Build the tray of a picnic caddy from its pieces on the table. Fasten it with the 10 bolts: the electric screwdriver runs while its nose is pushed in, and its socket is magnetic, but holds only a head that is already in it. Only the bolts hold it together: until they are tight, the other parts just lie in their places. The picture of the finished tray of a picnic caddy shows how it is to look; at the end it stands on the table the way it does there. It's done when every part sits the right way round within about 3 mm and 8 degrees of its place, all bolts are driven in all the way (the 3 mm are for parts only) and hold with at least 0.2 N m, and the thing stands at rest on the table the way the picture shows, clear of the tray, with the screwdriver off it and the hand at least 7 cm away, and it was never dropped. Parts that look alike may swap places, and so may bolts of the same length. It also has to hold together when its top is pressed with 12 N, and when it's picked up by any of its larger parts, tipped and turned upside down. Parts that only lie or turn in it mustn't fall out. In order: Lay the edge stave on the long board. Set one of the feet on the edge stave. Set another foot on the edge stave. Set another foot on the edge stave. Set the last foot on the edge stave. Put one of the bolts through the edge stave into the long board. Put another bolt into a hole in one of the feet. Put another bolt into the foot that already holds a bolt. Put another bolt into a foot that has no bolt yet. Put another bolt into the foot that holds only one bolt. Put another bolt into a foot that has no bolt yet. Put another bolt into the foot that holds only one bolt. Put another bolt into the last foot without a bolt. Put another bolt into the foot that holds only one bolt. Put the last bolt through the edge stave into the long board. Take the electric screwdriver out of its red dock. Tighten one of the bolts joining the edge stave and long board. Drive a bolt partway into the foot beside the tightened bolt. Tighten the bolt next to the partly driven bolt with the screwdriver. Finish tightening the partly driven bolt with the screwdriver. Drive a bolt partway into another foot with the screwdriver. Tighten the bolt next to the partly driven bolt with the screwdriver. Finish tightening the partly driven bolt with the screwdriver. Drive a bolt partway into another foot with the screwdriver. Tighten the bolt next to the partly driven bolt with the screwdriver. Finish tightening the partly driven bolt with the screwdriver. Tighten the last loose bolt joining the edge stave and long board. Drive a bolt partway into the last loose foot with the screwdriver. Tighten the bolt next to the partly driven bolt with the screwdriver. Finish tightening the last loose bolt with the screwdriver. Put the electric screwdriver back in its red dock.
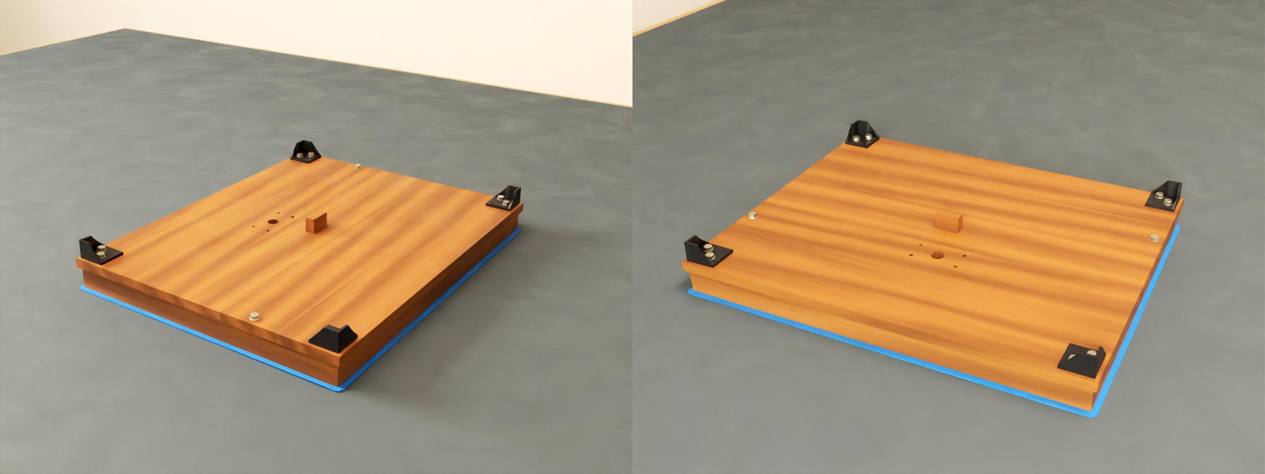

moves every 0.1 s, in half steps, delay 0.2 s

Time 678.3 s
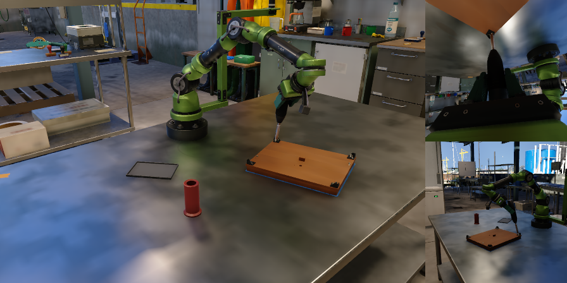C524 R560588525481567572404503472038e525530543

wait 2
R498500502
R498502502
R498502500
R498502500
R500502502
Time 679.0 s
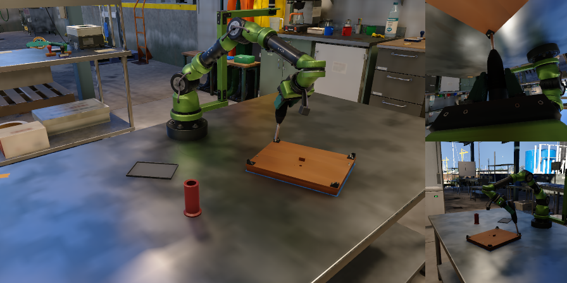C524 R560589525481567571404503472038e525530543

R500502500
hold
R500504498
hold
R502502498
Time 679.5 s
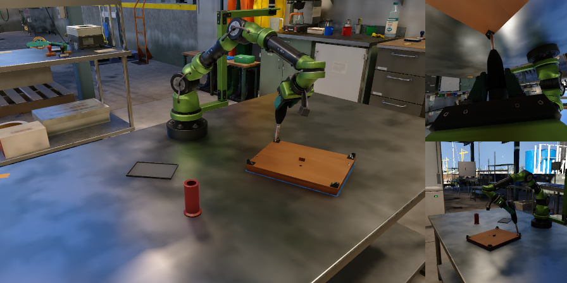C524 R560589525481567572404503472038e525530543

hold
R500502500
R500504502
R500506502
R500506502
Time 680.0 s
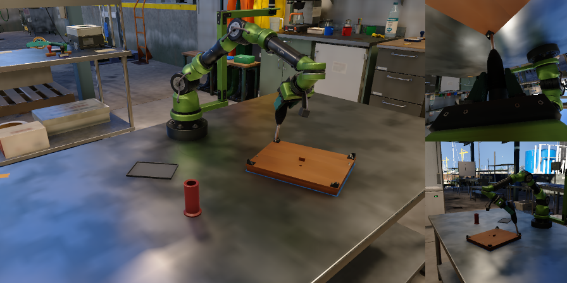C524 R560589525481567572404503472038e525531543

R500504502
hold
R500500502
R500496502
hold
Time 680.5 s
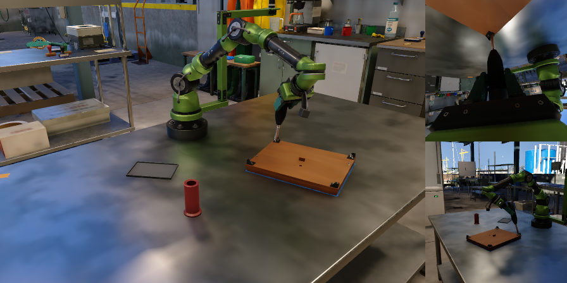C524 R560590525481567572404503472038e526531543

hold
hold
hold
hold
hold
